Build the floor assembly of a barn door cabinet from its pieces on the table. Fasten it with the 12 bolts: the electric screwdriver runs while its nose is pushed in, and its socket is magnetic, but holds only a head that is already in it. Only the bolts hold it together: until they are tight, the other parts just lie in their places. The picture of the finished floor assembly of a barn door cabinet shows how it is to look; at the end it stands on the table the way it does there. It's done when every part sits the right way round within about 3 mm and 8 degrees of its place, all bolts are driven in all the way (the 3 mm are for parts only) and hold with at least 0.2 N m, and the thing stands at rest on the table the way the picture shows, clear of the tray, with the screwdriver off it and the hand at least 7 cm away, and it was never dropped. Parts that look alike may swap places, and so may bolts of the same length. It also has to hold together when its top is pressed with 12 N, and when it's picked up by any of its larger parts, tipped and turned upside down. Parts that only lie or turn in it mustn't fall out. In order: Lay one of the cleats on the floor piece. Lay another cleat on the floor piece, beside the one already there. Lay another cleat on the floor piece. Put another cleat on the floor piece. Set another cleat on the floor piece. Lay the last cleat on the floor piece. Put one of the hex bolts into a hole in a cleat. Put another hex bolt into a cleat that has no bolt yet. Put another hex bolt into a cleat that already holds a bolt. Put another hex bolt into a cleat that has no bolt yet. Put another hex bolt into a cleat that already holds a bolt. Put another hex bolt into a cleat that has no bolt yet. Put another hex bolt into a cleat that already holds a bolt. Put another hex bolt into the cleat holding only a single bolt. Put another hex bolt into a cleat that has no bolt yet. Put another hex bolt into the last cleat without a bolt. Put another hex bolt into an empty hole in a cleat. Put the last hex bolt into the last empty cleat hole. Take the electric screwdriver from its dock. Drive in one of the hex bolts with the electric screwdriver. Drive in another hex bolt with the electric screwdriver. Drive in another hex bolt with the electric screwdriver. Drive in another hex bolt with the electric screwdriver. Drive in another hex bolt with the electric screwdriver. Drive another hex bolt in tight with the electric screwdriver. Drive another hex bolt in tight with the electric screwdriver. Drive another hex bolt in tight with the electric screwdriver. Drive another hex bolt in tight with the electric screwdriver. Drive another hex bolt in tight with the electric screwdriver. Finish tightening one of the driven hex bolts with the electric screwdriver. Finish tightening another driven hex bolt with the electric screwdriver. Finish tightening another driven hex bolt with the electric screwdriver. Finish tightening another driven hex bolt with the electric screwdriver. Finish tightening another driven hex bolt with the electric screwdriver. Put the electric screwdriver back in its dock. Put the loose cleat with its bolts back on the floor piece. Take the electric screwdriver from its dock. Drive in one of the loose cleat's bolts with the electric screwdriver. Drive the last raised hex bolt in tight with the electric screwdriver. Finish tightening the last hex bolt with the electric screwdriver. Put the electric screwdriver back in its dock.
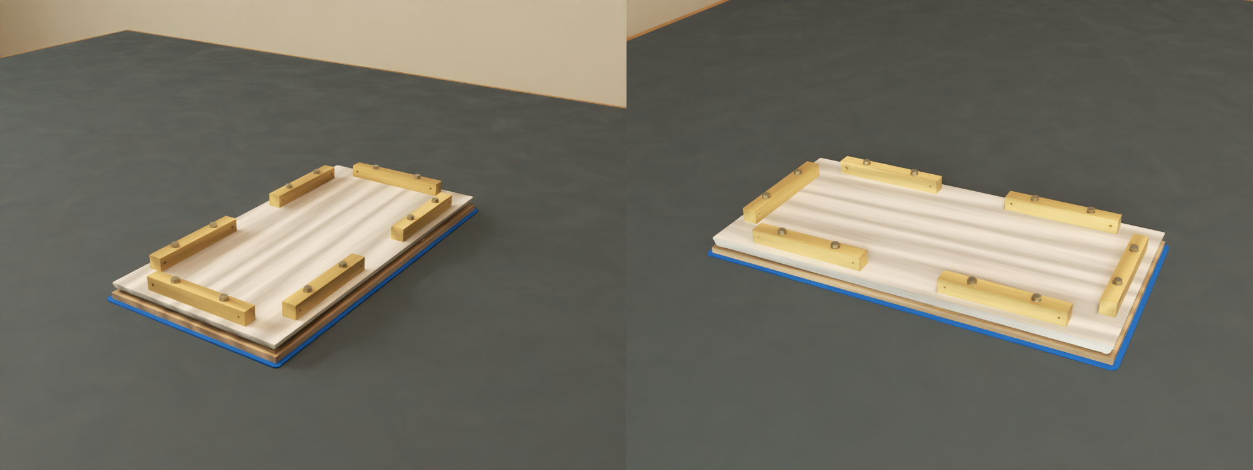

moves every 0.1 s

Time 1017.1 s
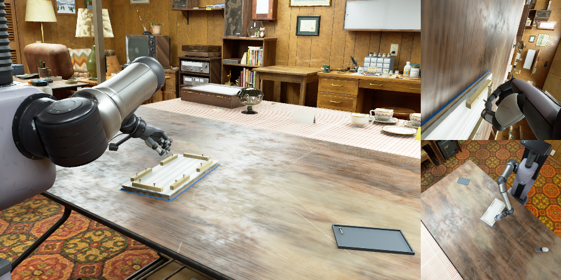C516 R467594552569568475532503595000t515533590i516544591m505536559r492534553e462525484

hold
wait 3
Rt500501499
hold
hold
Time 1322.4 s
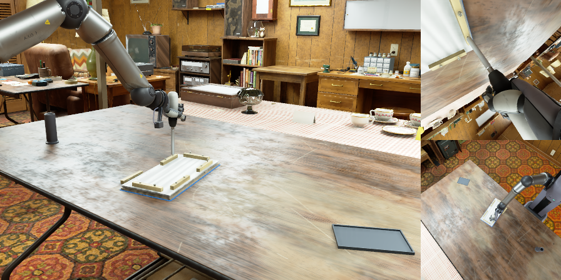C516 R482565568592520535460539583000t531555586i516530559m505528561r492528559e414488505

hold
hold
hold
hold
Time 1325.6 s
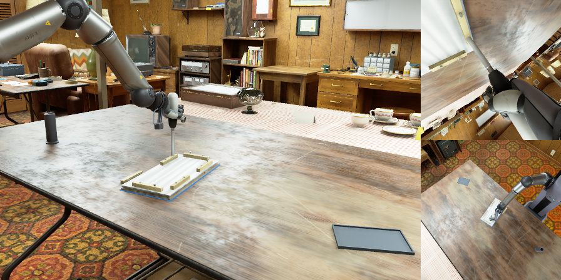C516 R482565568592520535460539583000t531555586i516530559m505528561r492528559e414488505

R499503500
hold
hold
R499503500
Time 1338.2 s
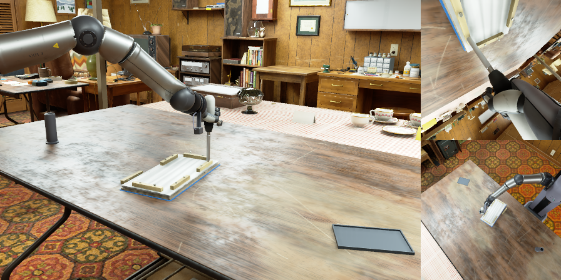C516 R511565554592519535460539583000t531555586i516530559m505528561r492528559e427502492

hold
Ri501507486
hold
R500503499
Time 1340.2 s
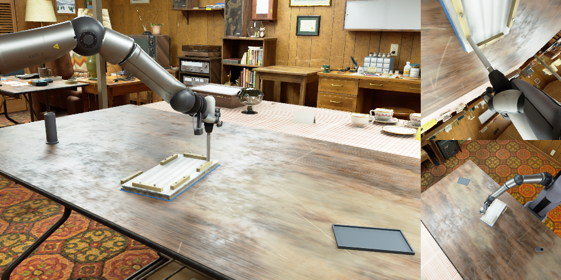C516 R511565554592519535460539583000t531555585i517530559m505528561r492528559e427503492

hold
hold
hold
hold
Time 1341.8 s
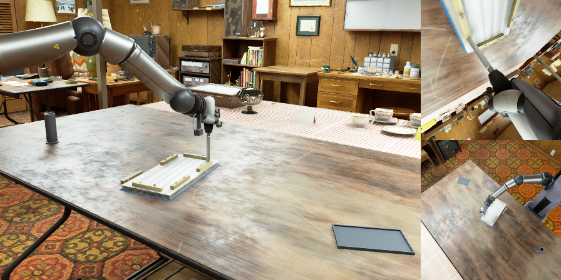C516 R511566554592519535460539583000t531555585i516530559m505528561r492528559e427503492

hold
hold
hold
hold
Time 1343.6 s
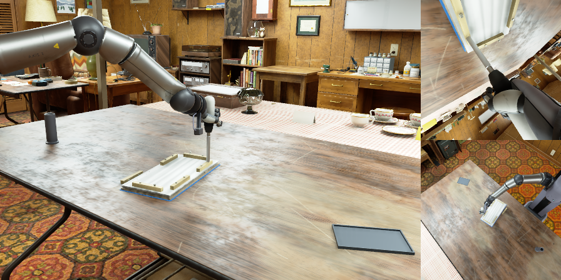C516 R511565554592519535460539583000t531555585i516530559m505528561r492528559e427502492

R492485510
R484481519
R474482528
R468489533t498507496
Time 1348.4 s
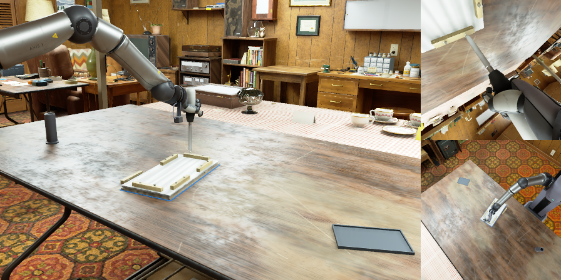C516 R496562574592519535461540583000t531555586i517530559m505528561r492528559e419496503

Rr499506478
Rt497506497
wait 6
Rr500507478
Rt497506496
hold
R499498499
R499499499t498506496
hold
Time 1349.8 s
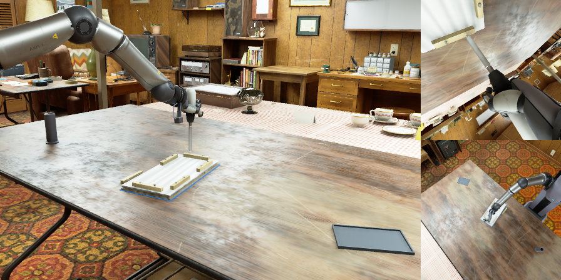C516 R496562574592519535461540583000t531555585i517530559m505528561r492528559e419496503

R499501499
R499502499
R499503500
R499503500
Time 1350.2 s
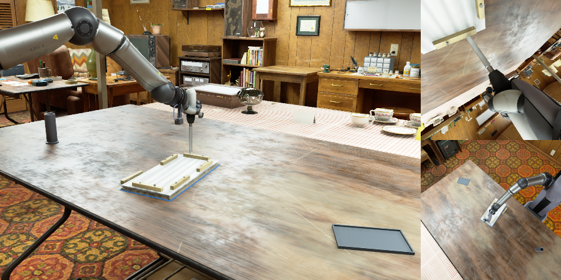C516 R496563574592519535461540583000t531555585i517530559m505528561r492528559e419497503

R498504501
R499505500
R499506501
hold
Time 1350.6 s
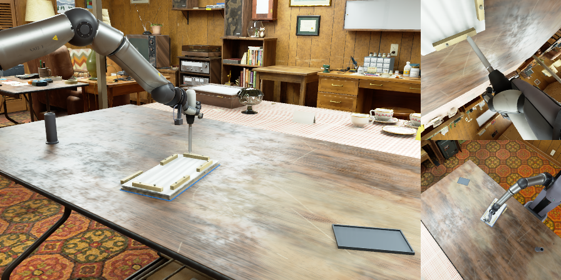C516 R496564574592519535460540583000t531555585i517530559m505528561r492528559e420498504

hold
hold
hold
hold
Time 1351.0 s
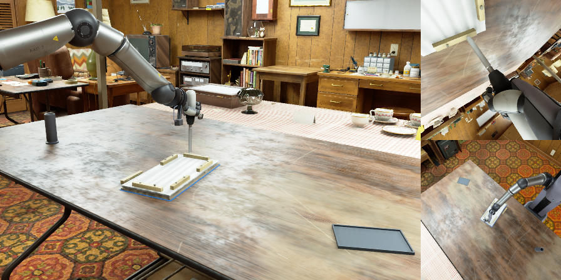C516 R496564574592520535460540583000t531555585i516530559m505528561r492528559e420498504

Rt497505497r501507478
hold
hold
hold
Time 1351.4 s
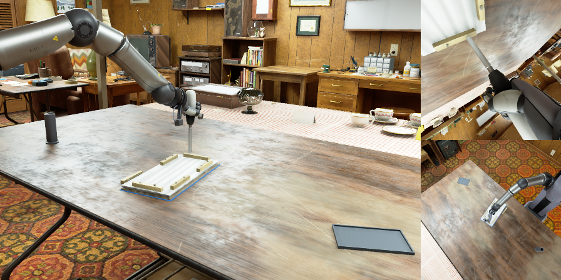C516 R496564574592519535460540583000t531555585i517530559m505528561r492528559e420498504

hold
hold
hold
hold
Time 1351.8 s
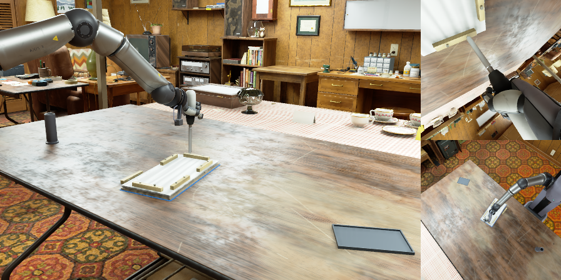C516 R496564574592519535460540583000t531555585i517530559m505528561r492528559e419498504

R500504500
R499505500
Rt498506497
R500505500
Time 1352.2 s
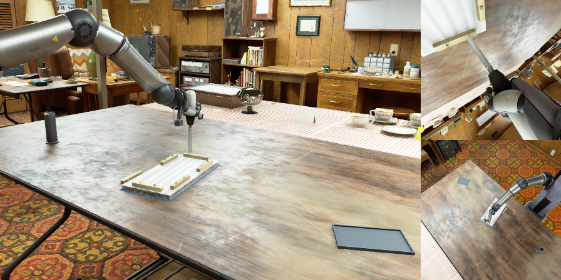C516 R496564574592519535460540583000t531555585i517530559m505528561r492528559e420499504

hold
hold
R499504500
hold
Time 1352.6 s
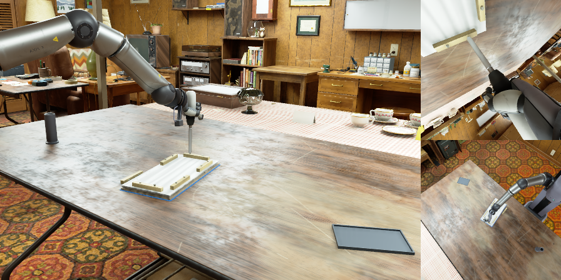C516 R496565574592520535460540583000t531554586i517530559m505528561r492528559e420499504

hold
R499504499
hold
hold
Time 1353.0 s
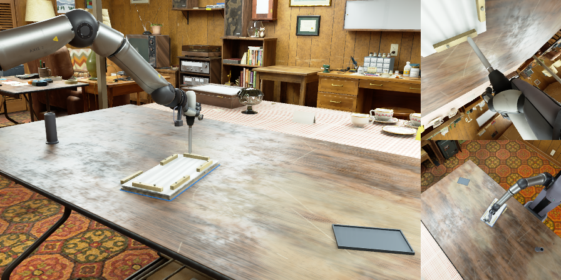C516 R496565574592519535460540583000t531555586i517530559m505528561r492528559e420499504

R499504500
hold
R499504500
hold
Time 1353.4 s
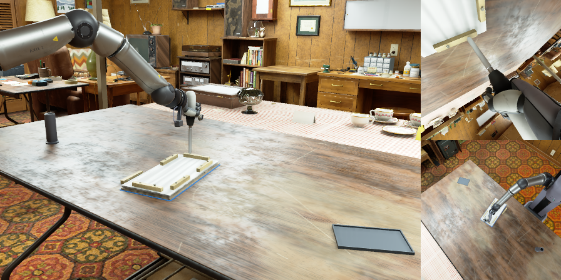C516 R496565574592519535460540583000t531555586i517530559m505528561r492528559e420499504

R499504500
R499505500
Rt498507496
R499504500
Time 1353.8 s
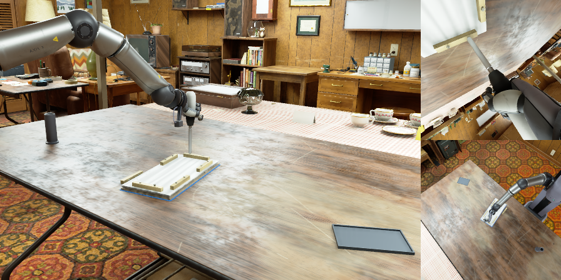C516 R496565574592519535460540583000t531555586i517530559m505528561r492528559e420499504

Re502503499
hold
hold
hold
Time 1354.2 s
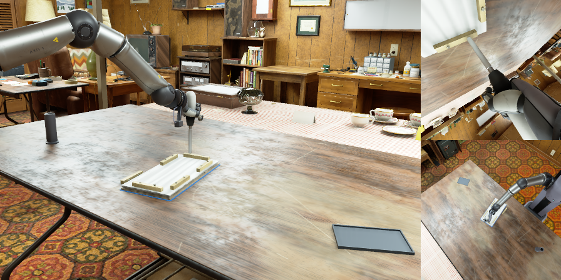C516 R496565574592519535460540583000t531555586i517530559m505528561r492528559e420499503

R499504500
Rt497507495
hold
R500504500
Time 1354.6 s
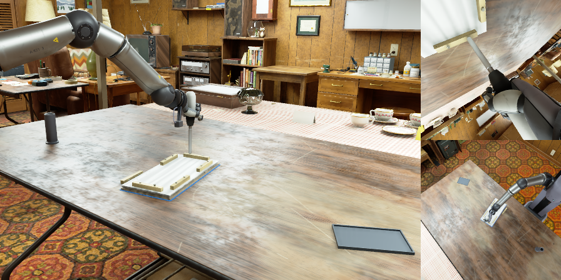C516 R496565574592519535460540583000t531555585i517530559m505528561r492528559e420499503

hold
hold
R499504500
Rt497506497
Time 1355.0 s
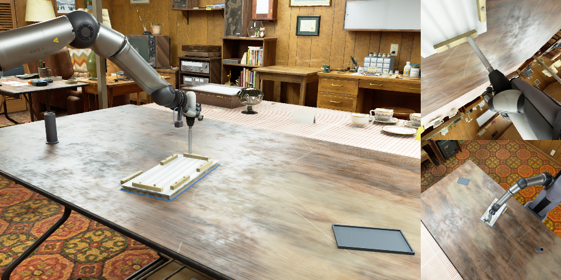C516 R496565574592519535460540583000t531555585i517530559m505528561r492528559e420499503

hold
R499504500
hold
hold
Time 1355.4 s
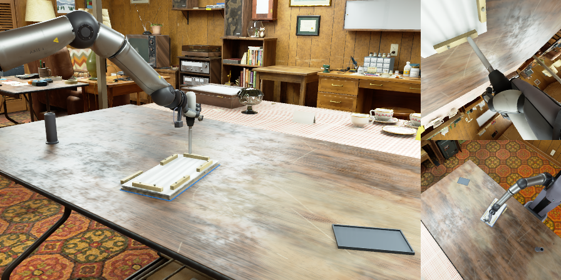C516 R496565574592519535460540583000t531555586i517530559m505528561r492528559e420499503

hold
R499504501
hold
R499505500
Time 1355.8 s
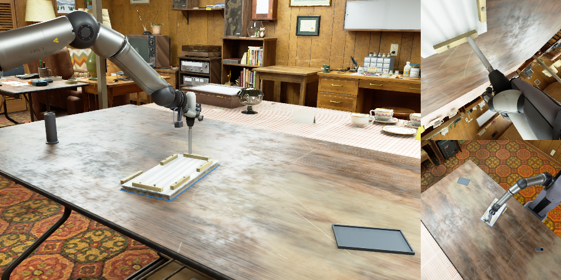C516 R496566574592519535460540583000t531555586i517530559m505528561r492528559e420499503

hold
hold
hold
hold
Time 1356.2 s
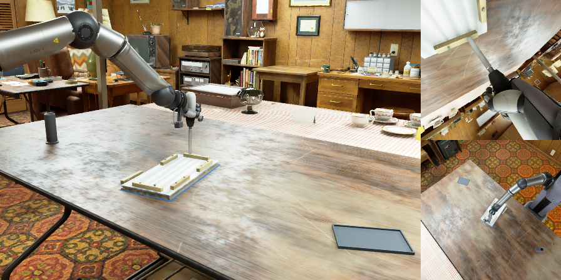C516 R496566574592519535460540583000t531555586i517530559m505528561r492528559e420500503

Rt498506496
hold
hold
R499504500
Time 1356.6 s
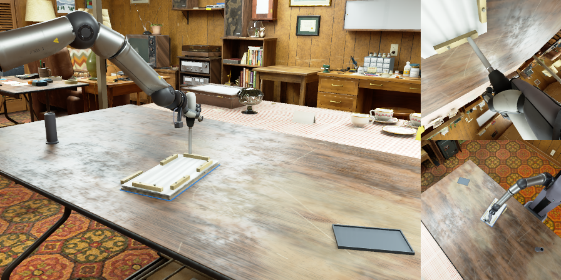C516 R496566574592519535460540583000t531555585i517530559m505528561r492528559e420500503

Ri501508487
R499505500
hold
hold
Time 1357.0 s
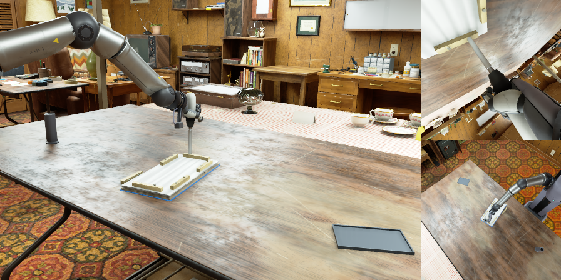C516 R496566574592519535460540583000t531555585i517530559m505528561r492528559e420500504

hold
Rt497505497
hold
hold
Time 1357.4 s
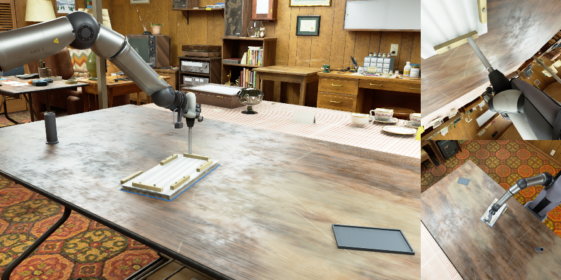C516 R496566574592519535460540583000t531555585i517530559m505528561r492528559e420500503

hold
hold
hold
hold
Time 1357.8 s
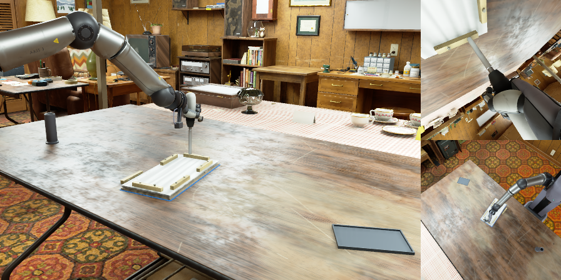C516 R496566574592519535460540583000t531555585i517530559m505528561r492528559e420500504

Rt498506497m501508482
hold
hold
hold
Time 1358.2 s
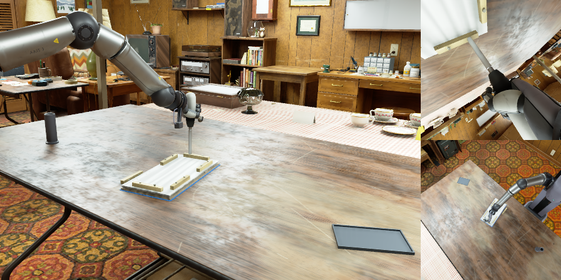C516 R496566574592519535460540583000t531555586i517530559m505528561r492528559e420500504

hold
Ri500508486
Rm500508482
hold
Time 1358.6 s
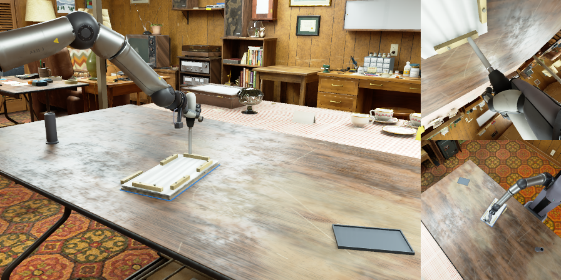C516 R496566574592519535460540583000t531555586i517530559m505528561r492528559e420500504

hold
hold
hold
hold
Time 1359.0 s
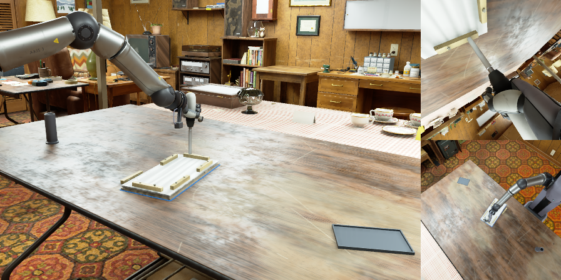C516 R496566574592519535460540583000t531555586i517530559m505528561r492528559e420500504

hold
hold
hold
hold
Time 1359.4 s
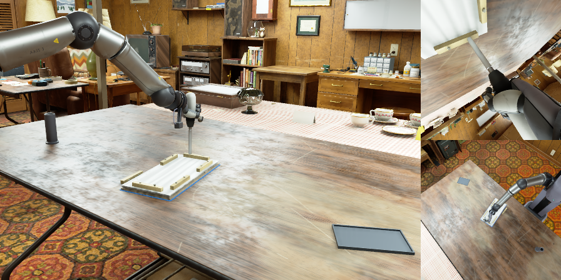C516 R496566574592519535460540583000t531555586i517530559m505528561r492528559e420500504

Rt497507496
hold
hold
hold
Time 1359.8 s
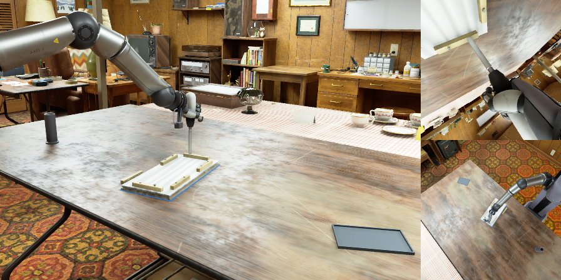C516 R496566574592519535460540583000t531555586i517530559m505528561r492528559e420500504

hold
hold
hold
R499503500
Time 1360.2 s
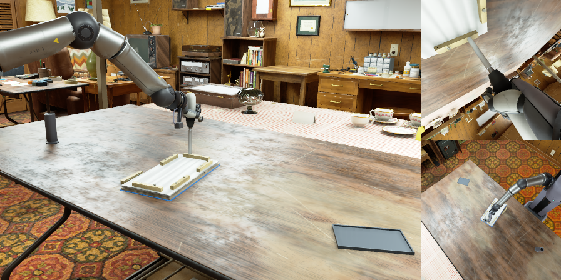C516 R496566574592519535460540583000t531555586i517530559m505528561r492528559e420500504

R499501501
R499498501
R499495501
R497491499
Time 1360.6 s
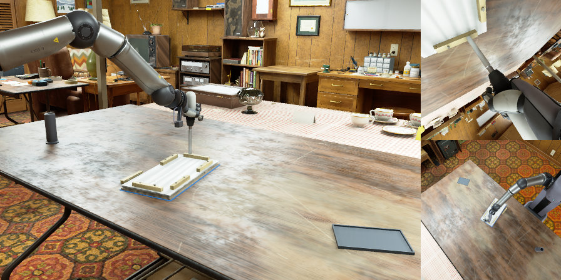C516 R496565574592519535460540583000t531555586i517530559m505528561r492528559e420499503

R495487497
R489483492
R480481485
R471485477r500507478
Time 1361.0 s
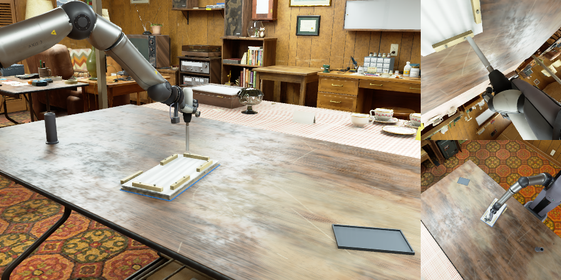C516 R493561571592519535461540583000t531555586i517530559m505528561r492528559e418494503

R467490472
R465494470
R465496469e487471490
R468497472t497506496
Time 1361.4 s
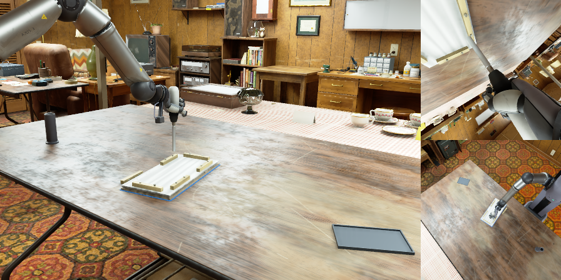C516 R482559562592519535461540583000t531555586i517530559m505528561r492528559e413483500

R475498478
R482499486
R489500492
Ri500507486
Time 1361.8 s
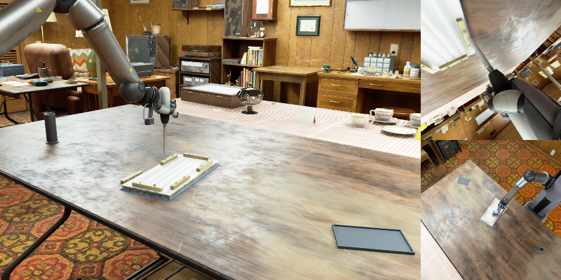C516 R477560558592519535461540583000t531555585i517530559m505528561r492528559e411479499

hold
hold
hold
hold
hold
hold
Rr499506478
hold
Rt498505497m500508482
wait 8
Rr500507478
hold
hold
hold
hold
Rt497505497
hold
hold
hold
hold
hold
hold
Ri501507486
R499501500
R500505501
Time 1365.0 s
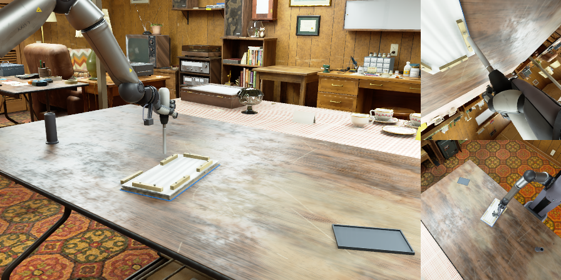C516 R477560558592519535461540583000t531555585i517530559m505528561r492528559e411479499

R500508501
R500510501500500501500t498506497
R500509500
R500507500
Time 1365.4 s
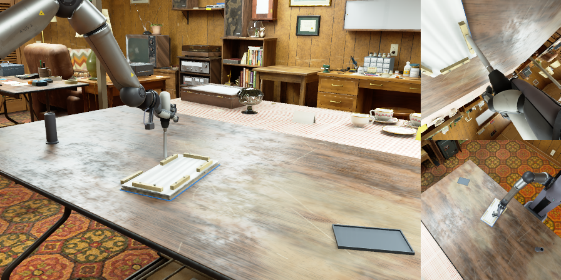C516 R478563558592519535461540583000t531555586i517530559m505528561r492528559e412481500

R499507500
R499506500i500507486
R499506500
R499507500
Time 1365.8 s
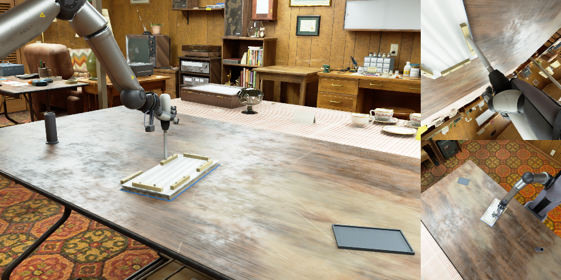C516 R478565558592519535460539583000t531555586i517530559m505528561r492528559e413483501

R500507500
R499506500500500500500
hold
hold
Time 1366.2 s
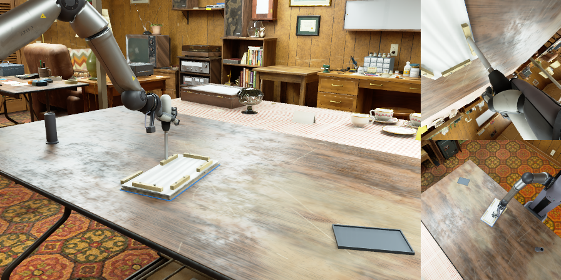C516 R478565558592519535460540583000t531555586i517530559m504528561r492528559e413483501

hold
hold
hold
hold
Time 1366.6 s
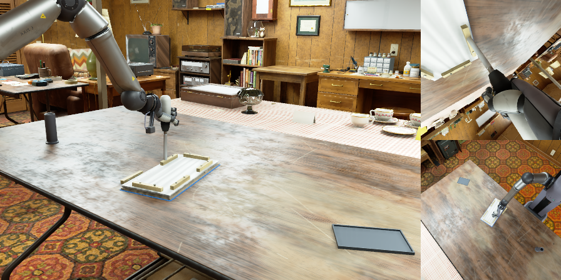C516 R478566558592520535460540583000t531555586i517530559m504528561r492528559e413484501

R499502500
hold
hold
Ri500508486r501507478
